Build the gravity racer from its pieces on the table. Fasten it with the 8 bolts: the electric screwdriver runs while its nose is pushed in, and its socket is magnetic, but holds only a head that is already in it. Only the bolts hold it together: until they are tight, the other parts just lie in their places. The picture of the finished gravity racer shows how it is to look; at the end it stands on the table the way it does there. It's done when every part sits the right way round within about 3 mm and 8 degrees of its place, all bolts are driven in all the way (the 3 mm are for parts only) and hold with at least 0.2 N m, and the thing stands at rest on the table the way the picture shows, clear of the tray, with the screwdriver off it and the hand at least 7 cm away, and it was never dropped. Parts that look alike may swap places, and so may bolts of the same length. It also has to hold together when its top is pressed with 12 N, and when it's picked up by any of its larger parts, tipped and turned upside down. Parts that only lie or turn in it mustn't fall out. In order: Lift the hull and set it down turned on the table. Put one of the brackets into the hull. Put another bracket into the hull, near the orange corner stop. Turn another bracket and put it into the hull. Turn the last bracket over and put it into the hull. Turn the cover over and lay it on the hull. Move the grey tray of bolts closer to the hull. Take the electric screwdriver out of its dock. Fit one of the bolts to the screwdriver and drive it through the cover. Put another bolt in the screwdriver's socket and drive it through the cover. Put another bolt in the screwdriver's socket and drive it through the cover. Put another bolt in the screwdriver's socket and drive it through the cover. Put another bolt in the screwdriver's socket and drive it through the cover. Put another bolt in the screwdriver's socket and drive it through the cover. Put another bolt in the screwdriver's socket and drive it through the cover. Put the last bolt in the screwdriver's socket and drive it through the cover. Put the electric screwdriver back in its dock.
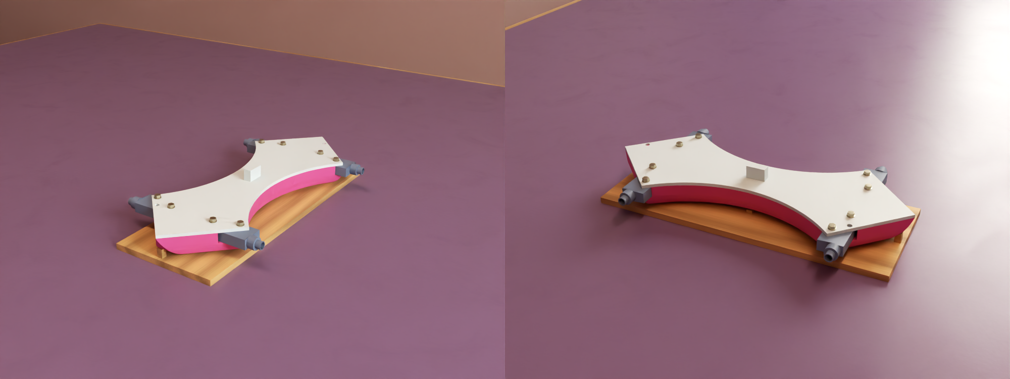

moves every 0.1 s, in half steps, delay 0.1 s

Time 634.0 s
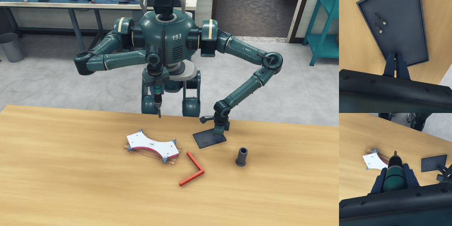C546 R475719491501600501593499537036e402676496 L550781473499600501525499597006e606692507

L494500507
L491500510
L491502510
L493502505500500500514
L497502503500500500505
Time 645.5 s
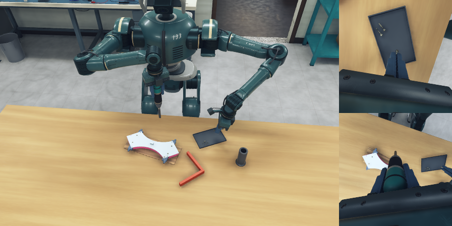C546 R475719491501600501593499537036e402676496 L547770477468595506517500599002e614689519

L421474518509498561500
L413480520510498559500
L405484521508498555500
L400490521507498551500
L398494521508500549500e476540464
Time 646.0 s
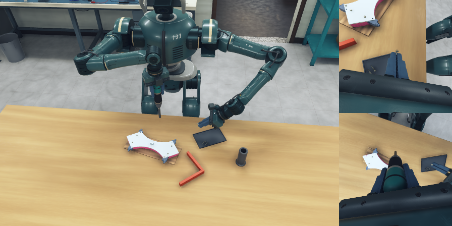C546 R475719491501600501593499537036e402675496 L523764482424564511515500599002e614693521

L397496524507500547500
L397502524506500541500
L397506524506500539500
L398506521507500536500
L404508519505500533500
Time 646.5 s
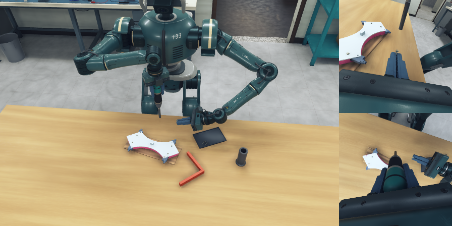C546 R475719491501600501593499537036e402675496 L496765488405528514515500599002e606709512

L416504516503500527500
L430500514504500520500e456554493
L456496510502500510500
L476496506500500504500
hold
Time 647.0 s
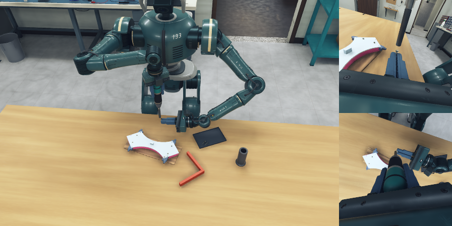C546 R475719491501600501593499537036e402675496 L477765491402510515515500599002e594726510

L498498501
hold
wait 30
R502500499
R503504501
R503508501
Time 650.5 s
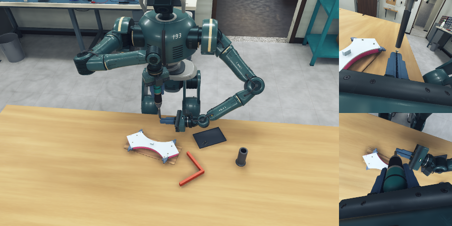C546 R475720491501600501593499537036e402675495 L477765491402510515515500599002e593727510

R502510499
R502510499
R500510500
R501512502 L498494501501500502500
R500514500
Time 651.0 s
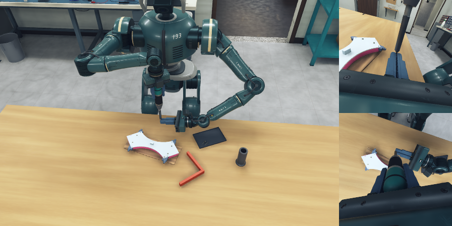C546 R476722491501600501593499537036e402677495 L477765491402510515515500599002e593727510

R500514500
hold
hold
R500508500498500501500
R500506500
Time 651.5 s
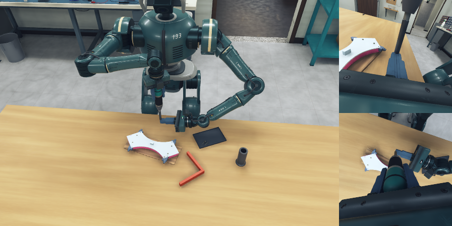C546 R476724491500600501593499537036e402677495 L477765491402510515515500599000e593727510

L501496502
R500502500
R498500501
R498496501
R500492500
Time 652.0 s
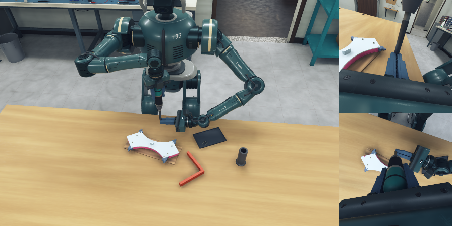C546 R476724491501600502593499537036e402677495 L477765491402510515515500599002e593727510

R500492500
hold
hold
hold
hold
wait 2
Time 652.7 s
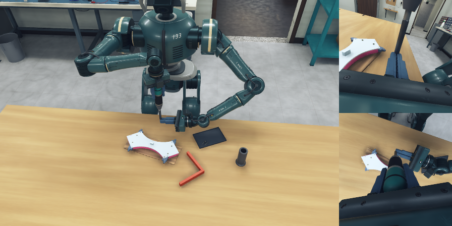C546 R476723491500600501593499537036e402677495 L477764491402509515515500599002e593727510

hold
hold
hold
hold
hold
hold
hold
hold
L500500500
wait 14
L500502500500500500514
L500502500500500500506
L500500500500500500503
R500498500
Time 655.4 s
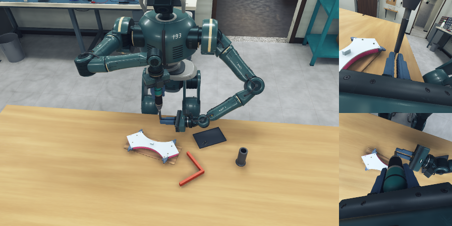C546 R476722491500600501593500537036e402677495 L477765491402509515515500599005e593727510

hold
hold
L503500501
L508500499
R495498498 L514500498
R484498494 L516498497
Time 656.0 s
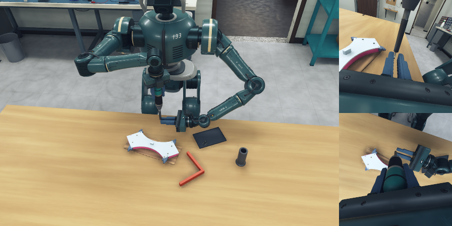C546 R476723491500600501593500537036e402677495 L478765491402509515515500599010e593727510

R464500487 L507498495498504496503
R441502479 L492498491494510492503
R427504470 L472496481491520484494
R418506465 L458496472485532474500
R424510469 L449496463480540467500e415430393
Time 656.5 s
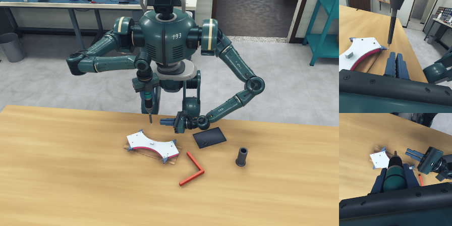C546 R462724485500600501593499537036e392679500 L476764488405519525526503596004e591722504

R437512475 L445498458478546464500
R458514483 L446504455480548463505
R481516491 L450510458481548465500
R494516496 L453514461485546469506
R500510500 L459520465486542473500
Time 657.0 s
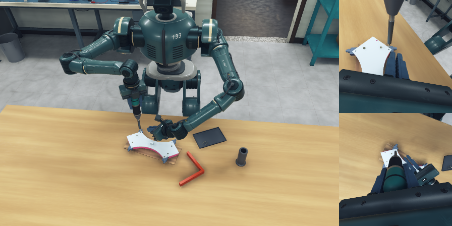C546 R450728480500600501593499537036e381682507 L462765476435553555567505574004e561706480

R500504500 L469524474490532481500
L483528486493518490500
L493530494
L497524499
L500518500500500500500
